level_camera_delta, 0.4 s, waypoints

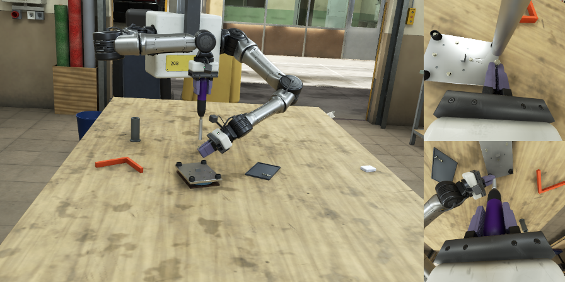R -15 321 1574, 1 100 1, -94 1 -35, 32. L 0 557 1588, -79 54 -30, -35 -1 93, 3. Base. Camera 633, 2 31 95, 100 -6 0

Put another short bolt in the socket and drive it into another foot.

R500503501500500500468 L500500500500500500498 B500500500
